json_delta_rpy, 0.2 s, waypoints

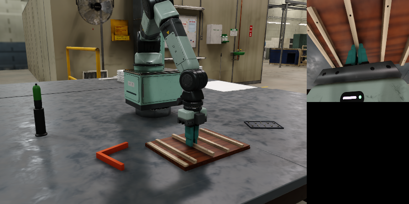R 501 -128 32, 0 0 -100, -7 100 0, 9. Camera 1164 -663 371, -85 48 -22, 50 87 0

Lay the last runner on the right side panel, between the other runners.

{"arm": {"position": {"x": -0.7, "y": -0.7, "z": -0.9}, "grip": 0.00}}
